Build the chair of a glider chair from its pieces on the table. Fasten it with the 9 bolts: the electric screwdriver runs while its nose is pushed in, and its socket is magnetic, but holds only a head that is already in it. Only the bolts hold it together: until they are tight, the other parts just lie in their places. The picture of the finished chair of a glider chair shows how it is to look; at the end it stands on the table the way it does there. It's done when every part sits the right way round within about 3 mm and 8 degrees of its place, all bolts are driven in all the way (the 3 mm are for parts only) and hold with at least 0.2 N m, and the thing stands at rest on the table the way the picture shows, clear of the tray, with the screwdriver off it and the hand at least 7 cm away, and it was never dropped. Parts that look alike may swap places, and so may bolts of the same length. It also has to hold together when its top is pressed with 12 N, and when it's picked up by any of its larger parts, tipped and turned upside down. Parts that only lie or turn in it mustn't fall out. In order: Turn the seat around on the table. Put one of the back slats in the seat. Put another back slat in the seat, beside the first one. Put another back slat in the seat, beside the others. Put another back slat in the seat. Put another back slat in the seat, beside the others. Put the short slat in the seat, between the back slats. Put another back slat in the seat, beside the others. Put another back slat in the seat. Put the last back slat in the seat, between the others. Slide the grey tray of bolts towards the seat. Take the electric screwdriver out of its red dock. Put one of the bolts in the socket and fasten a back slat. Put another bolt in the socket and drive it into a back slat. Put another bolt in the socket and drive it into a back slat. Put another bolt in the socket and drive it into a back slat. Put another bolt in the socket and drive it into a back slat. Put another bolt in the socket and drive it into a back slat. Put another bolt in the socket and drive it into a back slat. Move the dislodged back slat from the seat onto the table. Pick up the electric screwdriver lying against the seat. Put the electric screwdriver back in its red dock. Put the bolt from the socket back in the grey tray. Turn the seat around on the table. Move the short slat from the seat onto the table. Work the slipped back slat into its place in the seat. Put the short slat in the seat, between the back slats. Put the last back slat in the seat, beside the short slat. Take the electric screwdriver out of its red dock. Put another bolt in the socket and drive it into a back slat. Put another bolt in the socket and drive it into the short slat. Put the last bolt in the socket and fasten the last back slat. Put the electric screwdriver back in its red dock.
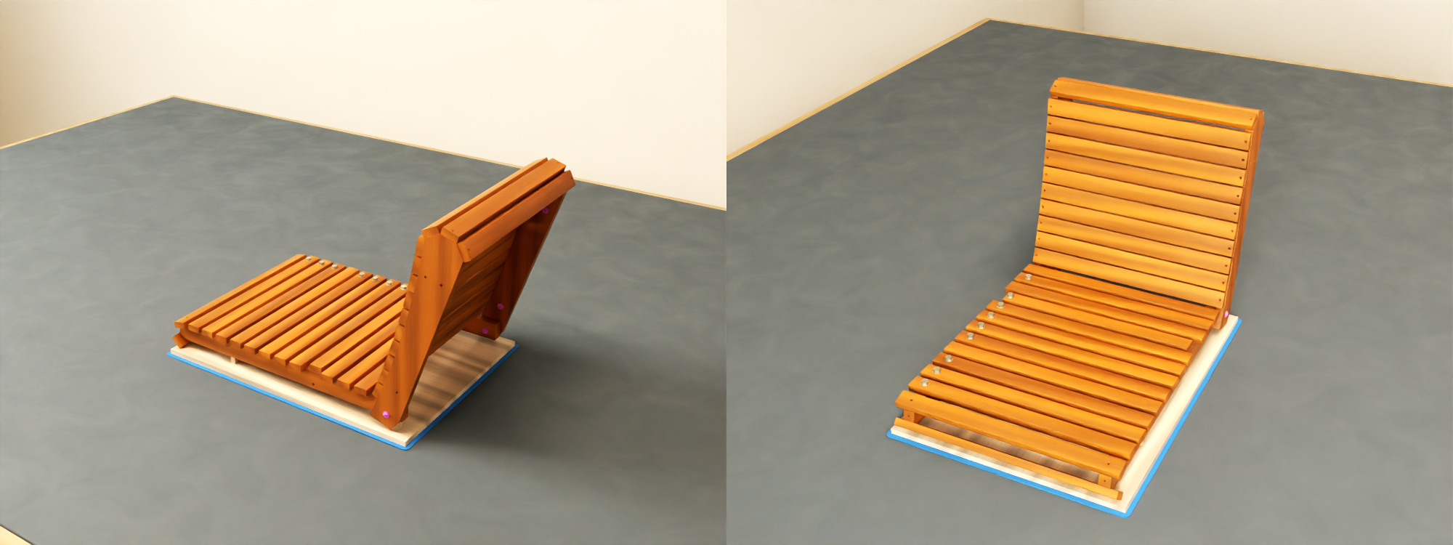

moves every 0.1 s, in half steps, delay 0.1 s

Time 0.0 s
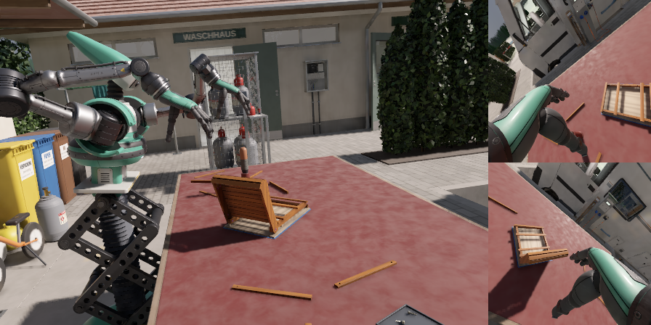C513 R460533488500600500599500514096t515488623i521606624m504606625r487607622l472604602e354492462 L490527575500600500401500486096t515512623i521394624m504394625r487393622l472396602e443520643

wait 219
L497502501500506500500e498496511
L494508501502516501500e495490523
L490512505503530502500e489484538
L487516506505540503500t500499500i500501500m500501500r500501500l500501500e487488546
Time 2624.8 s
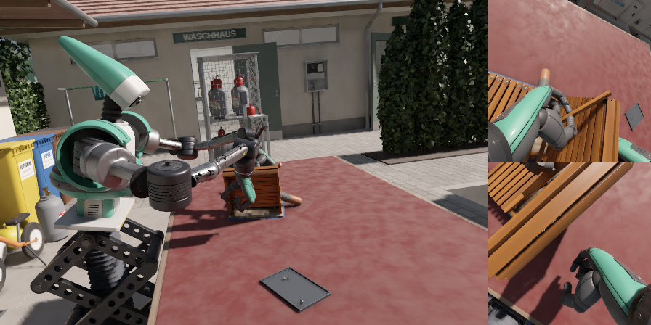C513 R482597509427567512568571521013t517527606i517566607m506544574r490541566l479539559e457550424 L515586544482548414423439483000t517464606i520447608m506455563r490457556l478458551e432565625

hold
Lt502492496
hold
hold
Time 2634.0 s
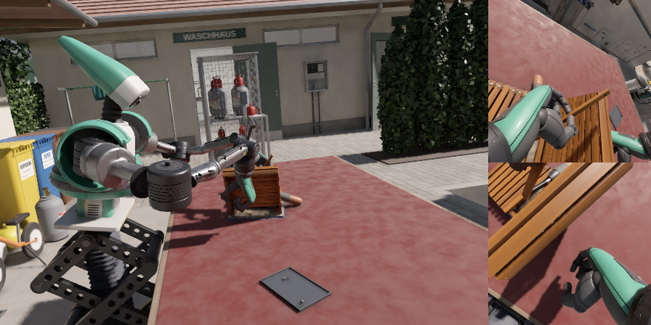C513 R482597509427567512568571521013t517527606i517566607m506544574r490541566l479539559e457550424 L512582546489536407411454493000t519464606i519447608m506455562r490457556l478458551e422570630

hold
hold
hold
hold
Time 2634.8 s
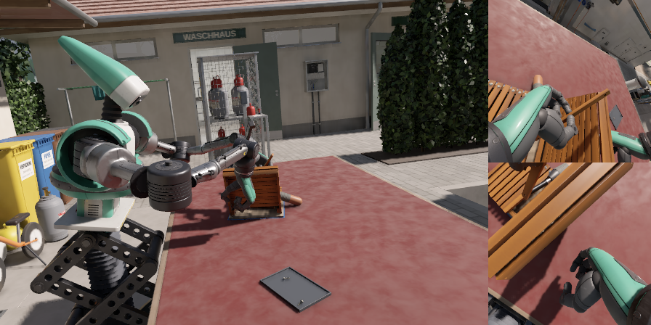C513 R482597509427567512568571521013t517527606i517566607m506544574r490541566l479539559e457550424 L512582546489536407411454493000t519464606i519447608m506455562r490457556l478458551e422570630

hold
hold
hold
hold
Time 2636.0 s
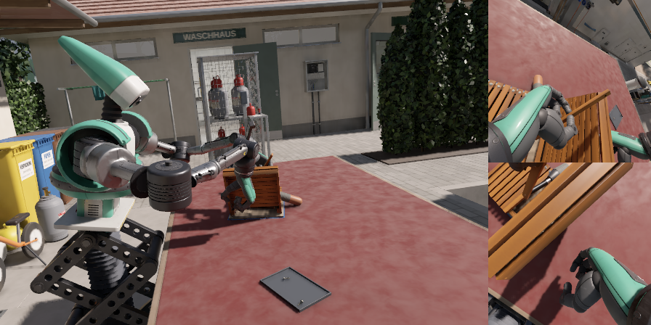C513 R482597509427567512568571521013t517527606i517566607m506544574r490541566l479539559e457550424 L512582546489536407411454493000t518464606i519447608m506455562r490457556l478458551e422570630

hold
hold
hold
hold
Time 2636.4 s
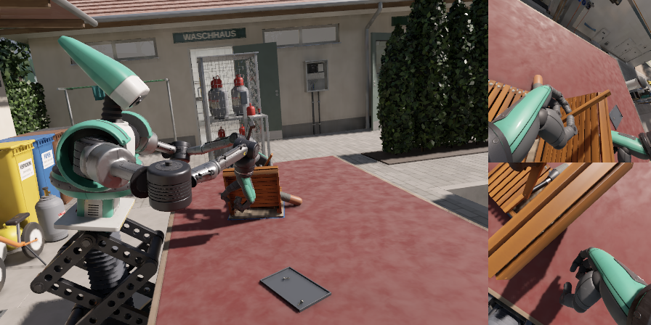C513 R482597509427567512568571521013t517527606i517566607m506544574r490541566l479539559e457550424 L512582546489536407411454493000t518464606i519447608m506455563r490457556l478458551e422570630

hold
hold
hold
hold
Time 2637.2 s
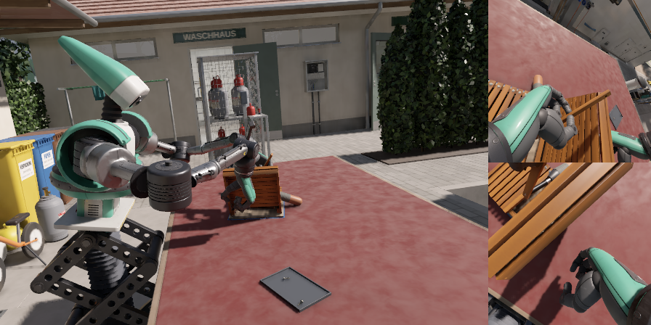C513 R482597509427567512568571521013t517527606i517566607m506544574r490541566l479539559e457550424 L512582546489536407411454493000t518464606i519447608m506455563r490457556l478458551e422570630

hold
hold
Lt500493496
hold
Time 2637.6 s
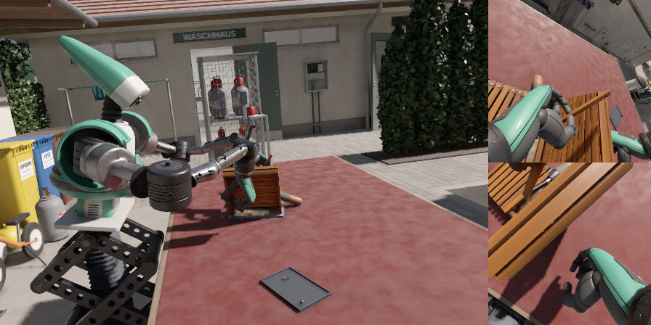C513 R482597509427567512568571521013t517527606i517566607m506544574r490541566l479539559e457550424 L512582546489536407411454493000t518464606i519447608m506455562r490457556l478458551e422570630

hold
hold
hold
hold
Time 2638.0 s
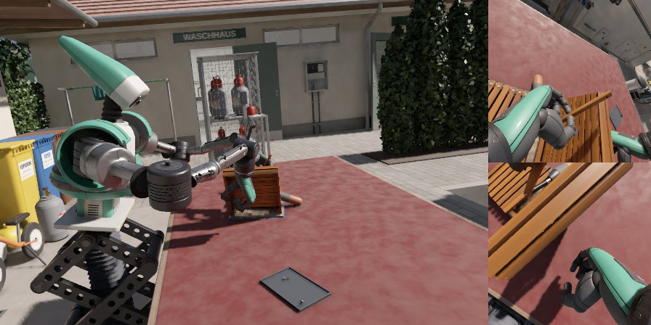C513 R482597509427567512568571521013t517527606i517566607m506544574r490541566l479539559e457550424 L512582546489536407411454493000t518464606i519447608m506455563r490457556l478458551e422570630

hold
hold
hold
hold
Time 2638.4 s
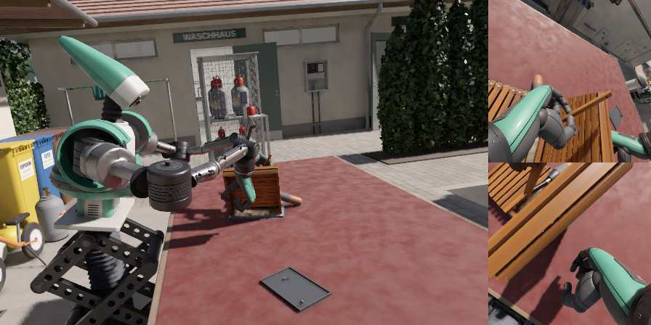C513 R482597509427567512568571521013t517527606i517566607m506544574r490541566l479539559e457550424 L512582546489536407411454493000t518464606i519447608m506455562r490457556l478458551e422570630

hold
hold
hold
L497500501
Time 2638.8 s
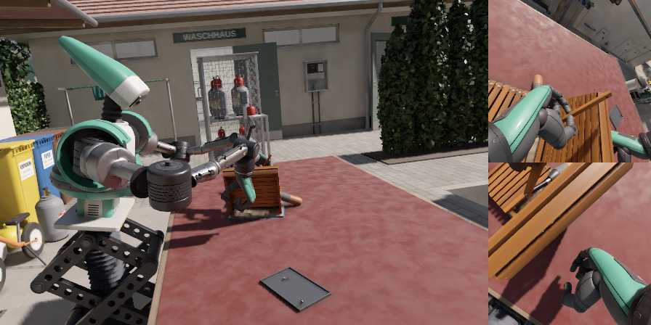C513 R482597509427567512568571521013t517527606i517566607m506544574r490541566l479539559e457550424 L512582546489536407411454493000t518464606i519447608m506455563r490457556l478458551e422570630

L496500499
L496498499
L496498499
hold
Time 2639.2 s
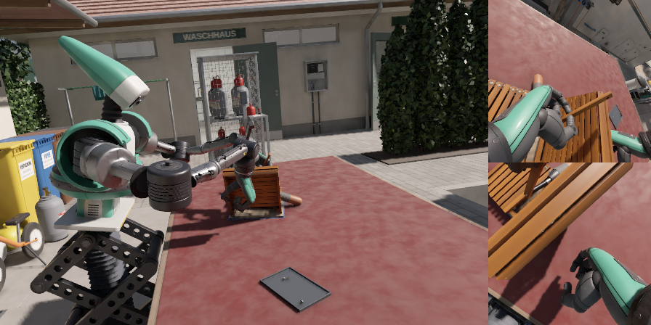C513 R482597509427567512568571521013t517527606i517566607m506544574r490541566l479539559e457550424 L511582545489536407411455493000t518464606i519447608m506455563r490457556l478458551e422570631

L496498499
hold
hold
hold
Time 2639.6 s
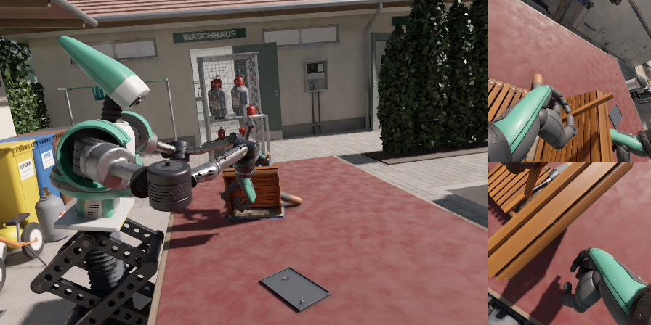C513 R482597509427567512568571521013t517527606i517566607m506544574r490541566l479539559e457550424 L511581545489536407411455493000t518464606i519447608m506455563r490457556l478458551e421570631

hold
hold
hold
hold
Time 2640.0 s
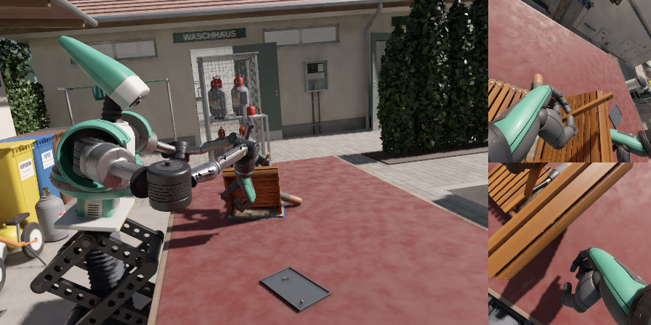C513 R482597509427567512568571521013t517527606i517566607m506544574r490541566l479539559e457550424 L511581545489536407411454493000t518464606i519447608m506455563r490457556l478458551e421570631

hold
hold
hold
hold
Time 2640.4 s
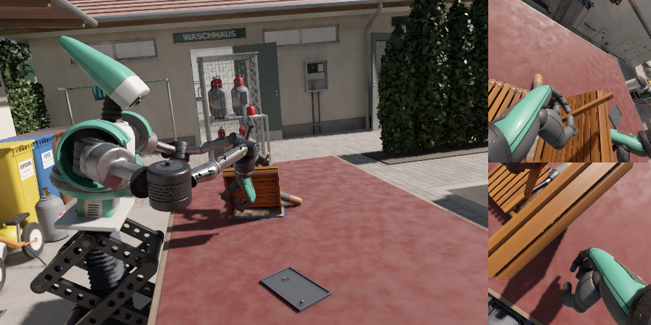C513 R482597509427567512568571521013t517527606i517566607m506544574r490541566l479539559e457550424 L511581545489536407411454493000t518464606i519447608m506455563r490457556l478458551e421570631

hold
hold
hold
hold
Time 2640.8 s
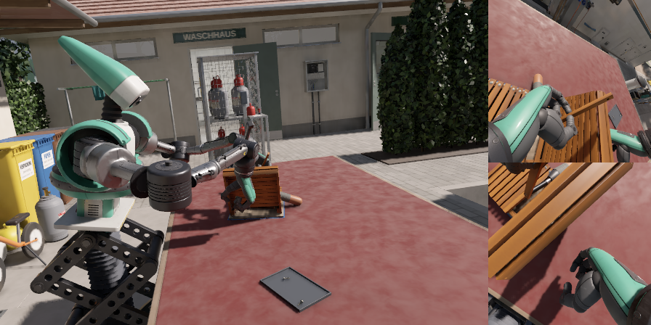C513 R482597509427567512568571521013t517527606i517566607m506544574r490541566l479539559e457550424 L511581545489536407411454493000t518464606i519447608m506455563r490457556l478458551e421570631

hold
hold
hold
hold
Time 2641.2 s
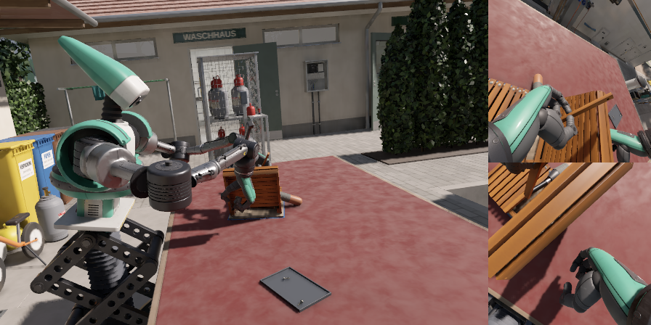C513 R482597509427567512568571521013t517527606i517566607m506544574r490541566l479539559e457550424 L511581545489536407411454493000t518464606i519447608m506455563r490457556l478458551e421570631

hold
hold
hold
hold
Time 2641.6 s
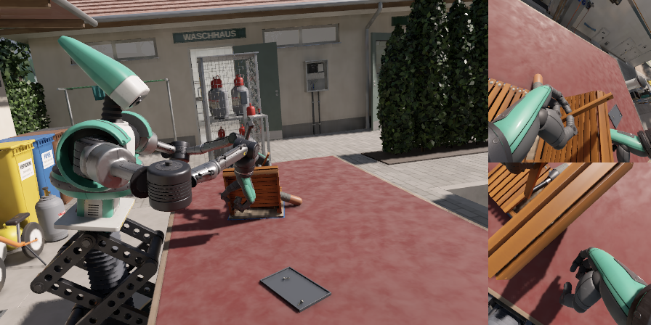C513 R482597509427567512568571521013t517527606i517566607m506544574r490541566l479539559e457550424 L511581545489536407411454493000t518464606i519447608m506455563r490457556l478458551e421570631

hold
hold
hold
hold
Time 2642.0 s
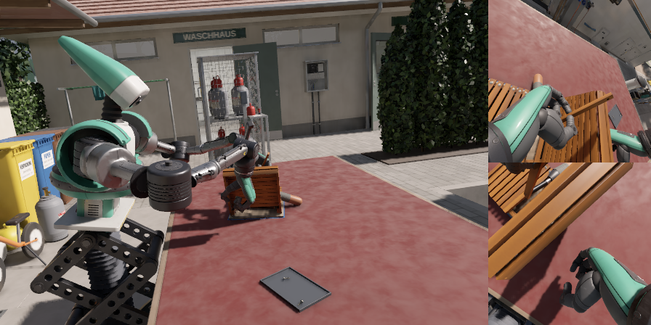C513 R482597509427567512568571521013t517527606i517566607m506544574r490541566l479539559e457550424 L511581545489536407411454493000t518464606i519447608m506455563r490457556l478458551e421570631

hold
hold
Lt500493497
hold
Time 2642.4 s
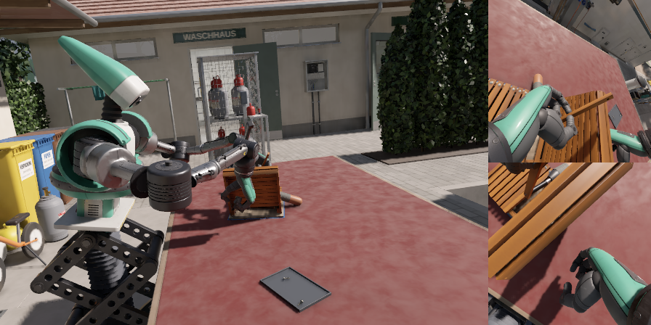C513 R482597509427567512568571521013t518527606i517566607m506544574r490541566l479539559e457550424 L511581545489536407411454493000t518464606i519447608m506455563r490457556l478458551e421570631

hold
hold
hold
hold
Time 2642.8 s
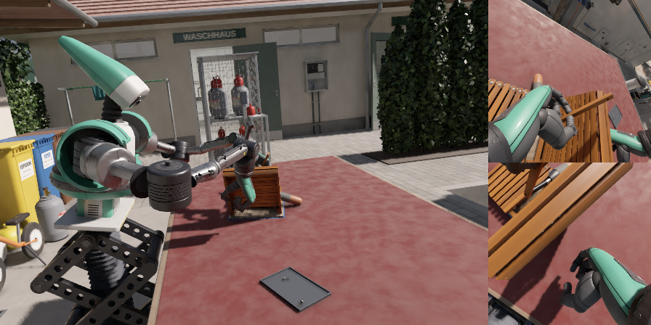C513 R482597509427567512568571521013t517527606i517566607m506544574r490541566l479539559e457550424 L511581545489536407411454493000t518464606i519447608m506455563r490457556l478458551e421570631

hold
hold
hold
hold
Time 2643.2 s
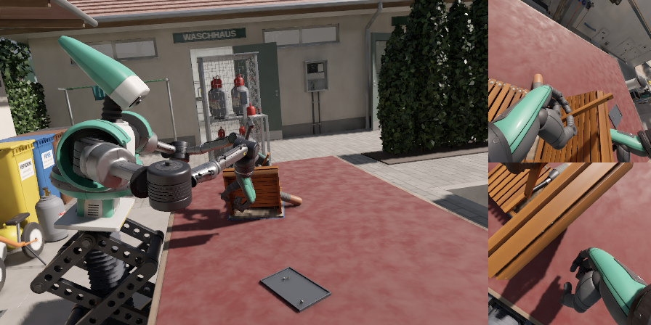C513 R482597509427567512568571521013t517527606i517566607m506544574r490541566l479539559e457550424 L511581545489536407411454493000t518464606i519447608m506455563r490457556l478458551e421570631

hold
hold
hold
hold
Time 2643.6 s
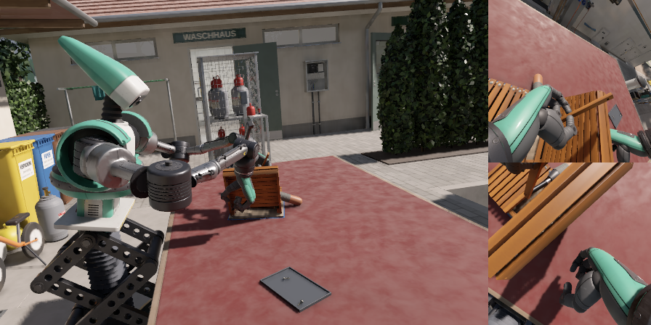C513 R482597509427567512568571521013t517527606i517566607m506544574r490541566l479539559e457550424 L511581545489536407411454493000t518464606i519447608m506455563r490457556l478458551e421570631

hold
hold
hold
hold
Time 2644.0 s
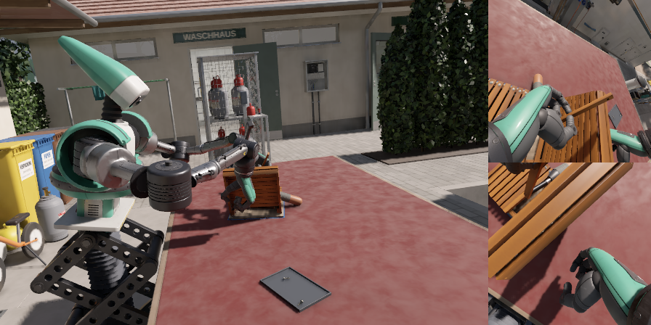C513 R482597509427567512568571521013t517527606i517566607m506544574r490541566l479539559e457550424 L511581545489536407411454493000t518464606i519447608m506455563r490457556l478458551e421570631

hold
hold
hold
hold
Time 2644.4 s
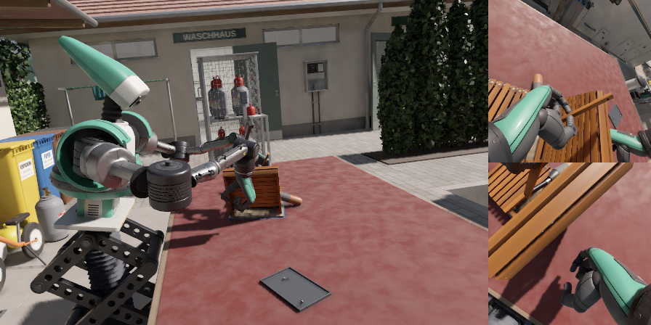C513 R482597509427567512568571521013t517527606i517566607m506544574r490541566l479539559e457550424 L511581545489536407411454493000t518464606i519447608m506455563r490457556l478458551e421570631

hold
hold
hold
hold
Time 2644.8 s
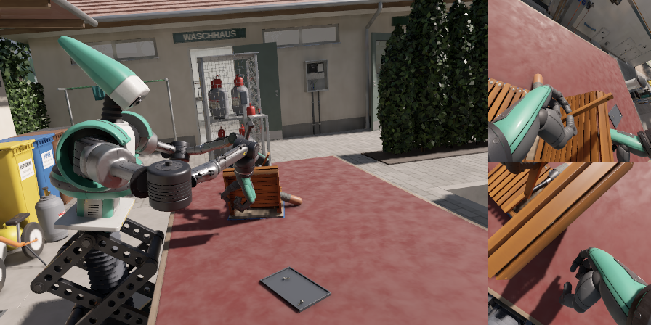C513 R482597509427567512568571521013t517527606i517566607m506544574r490541566l479539559e457550424 L511581545489536407411454493000t518464606i519447608m506455563r490457556l478458551e421570631

hold
hold
hold
hold
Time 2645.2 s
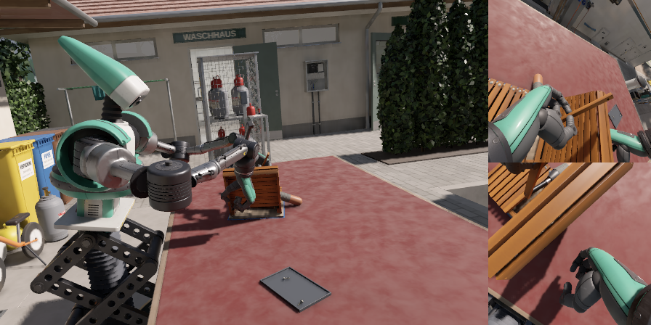C513 R482597509427567512568571521013t517527606i517566607m506544574r490541566l479539559e457550424 L511581545489536407411454493000t518464606i519447608m506455563r490457556l478458551e421570631

hold
Lt501493497
hold
hold
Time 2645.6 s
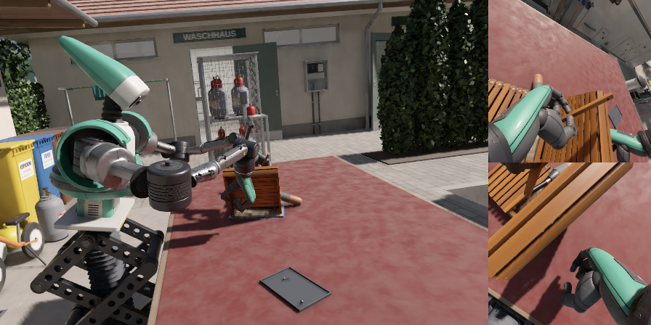C513 R482597509427567512568571521013t517527606i517566607m506544574r490541566l479539559e457550424 L511581545489536407411454493000t518464606i519447608m506455563r490457556l478458551e421570631

hold
hold
hold
hold
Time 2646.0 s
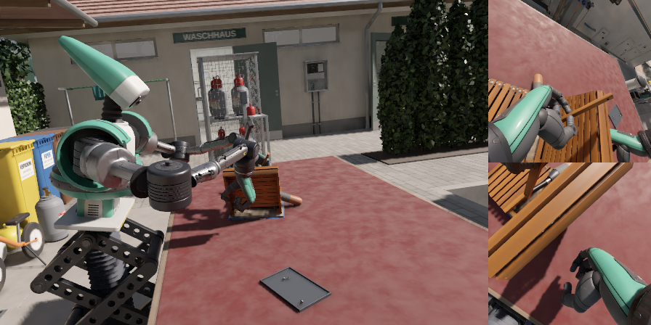C513 R482597509427567512568571521013t517527606i517566607m506544574r490541566l479539559e457550424 L511581545489536407411454493000t518464606i519447608m506455563r490457556l478458551e421570631

hold
hold
hold
hold
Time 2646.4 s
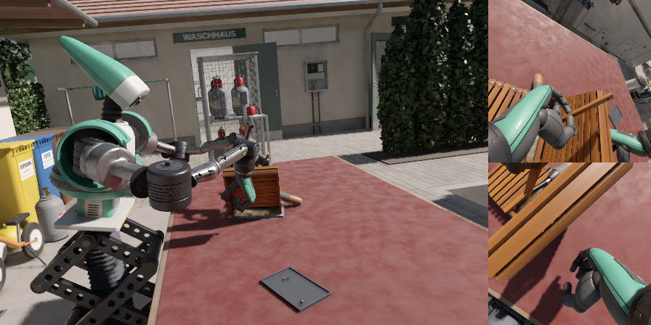C513 R482597509427567512568571521013t517527606i517566607m506544574r490541566l479539559e457550424 L511581545489536407411454493000t518464606i519447608m506455563r490457556l478458551e421570631

hold
hold
hold
hold
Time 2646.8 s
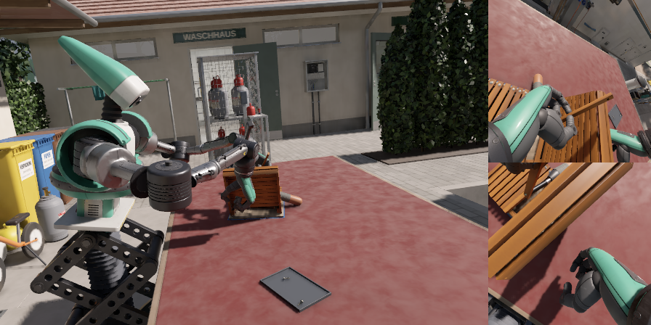C513 R482597509427567512568571521013t517527606i517566607m506544574r490541566l479539559e457550424 L511581545489536407411454493000t518464606i519447608m506455563r490457556l478458551e421570631

L499500502
L499500502501498498500
L499500502502494497500
L499498502505490496500
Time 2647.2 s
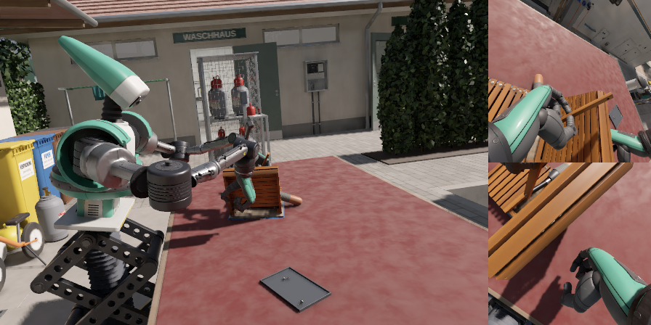C513 R482597509427567512568571521013t517527606i517566607m506544574r490541566l479539559e457550424 L511581546490536407411455492000t518464606i519447608m506455563r490457556l478458551e421570631

L497498501506490494500
L497498501504490493500e491490511
L497500501504490493500
L499498502503490495500
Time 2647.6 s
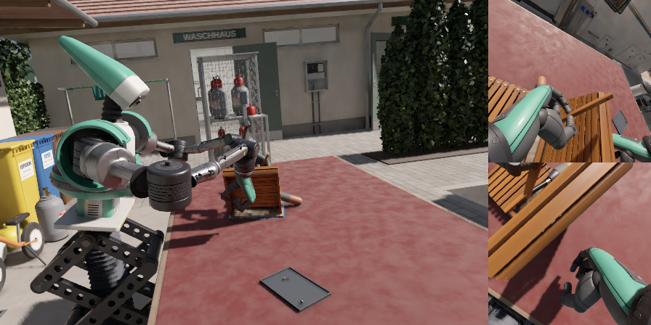C513 R482597509427567512568571521013t517527606i517566607m506544574r490541566l479539559e457550424 L511582546498539408410459485000t518464606i519447608m506455563r490457556l478458551e419569633

L498498499503494495500
L500498500501498498500
L501498498499504502500
L500498500498506503500
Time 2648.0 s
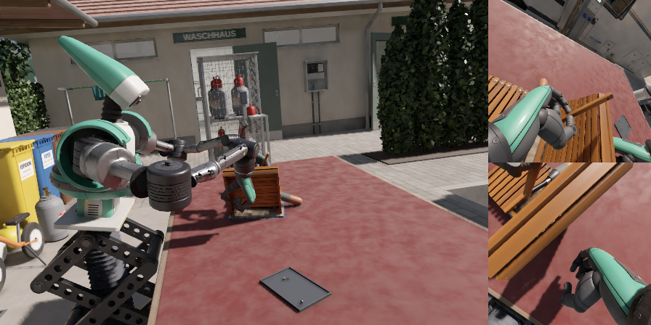C513 R482597509427567512568571521013t517527606i517566607m506544574r490541566l479539559e457550424 L511581546501541409410461482000t518464606i519447608m506455563r490457556l478458551e419568634

L500500500498506503500
hold
hold
hold
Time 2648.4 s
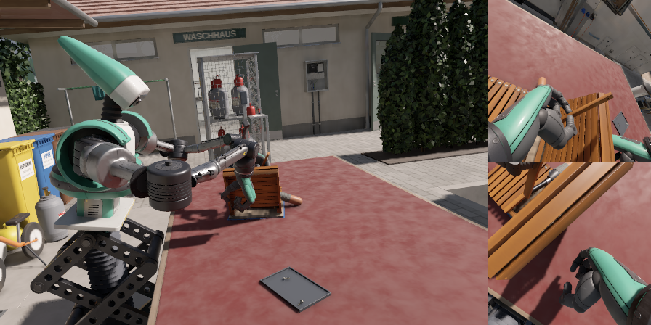C513 R482597509427567512568571521013t517527606i517566607m506544574r490541566l479539559e457550424 L511581546498540408410459484000t518464606i519447608m506455562r490457556l478458551e419568633

hold
hold
hold
hold
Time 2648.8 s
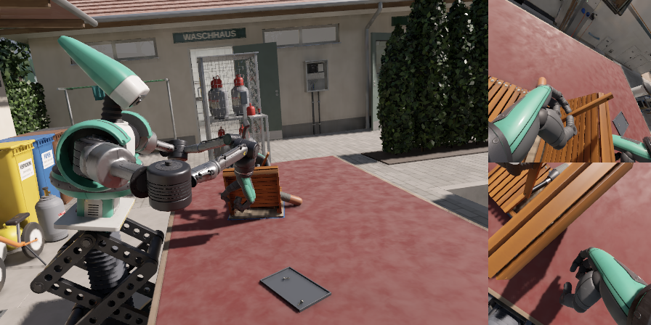C513 R482597509427567512568571521013t517527606i517566607m506544574r490541566l479539559e457550424 L511581546498540408410459484000t518464606i519447608m506455563r490457556l478458551e419568633

hold
hold
hold
hold
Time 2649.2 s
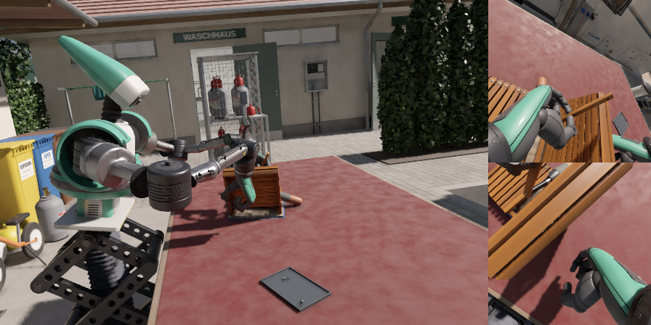C513 R482597509427567512568571521013t517527606i517566607m506544574r490541566l479539559e457550424 L511581546498540408410459484000t518464606i519447608m506455563r490457556l478458551e419568633

hold
hold
hold
hold
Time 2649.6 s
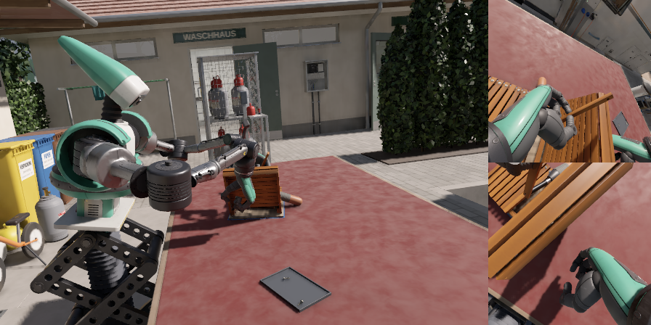C513 R482597509427567512568571521013t517527606i517566607m506544574r490541566l479539559e457550424 L511581546498540408410459484000t518464606i519447608m506455563r490457556l478458551e419568633

hold
hold
hold
hold
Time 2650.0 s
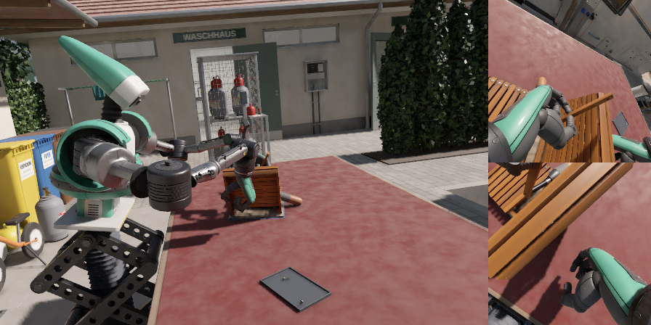C513 R482597509427567512568571521013t517527606i517566607m506544574r490541566l479539559e457550424 L511581546498540408410459484000t518464606i519447608m506455563r490457556l478458551e419568633

hold
hold
hold
hold
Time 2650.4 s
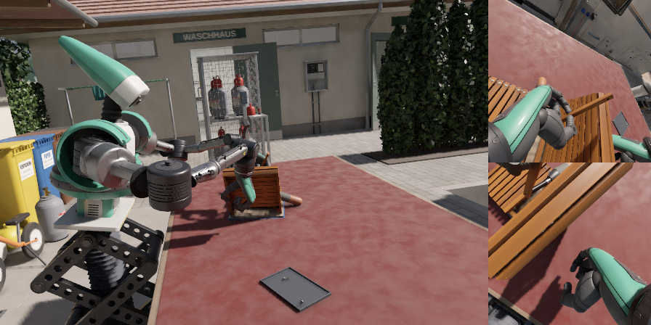C513 R482597509427567512568571521013t517527606i517566607m506544574r490541566l479539559e457550424 L511581546498540408410459484000t518464606i519447608m506455563r490457556l478458551e419568633

hold
hold
hold
hold
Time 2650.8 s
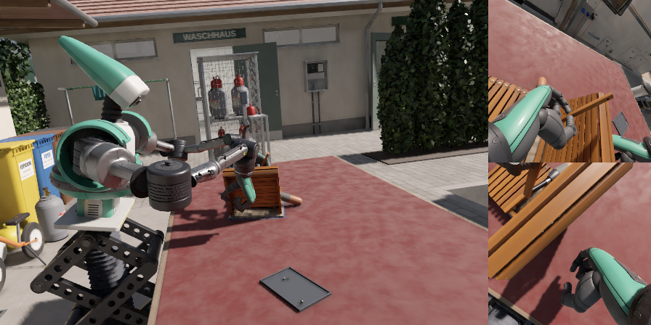C513 R482597509427567512568571521013t517527606i517566607m506544574r490541566l479539559e457550424 L511581546498540408410459484000t518464606i519447608m506455563r490457556l478458551e419568633

hold
hold
hold
hold
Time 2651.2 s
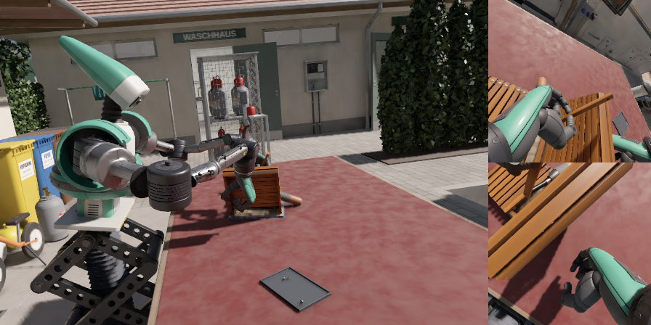C513 R482597509427567512568571521013t517527606i517566607m506544574r490541566l479539559e457550424 L511581546498540408410459484000t518464606i519447608m506455563r490457556l478458551e419568633

hold
hold
hold
hold
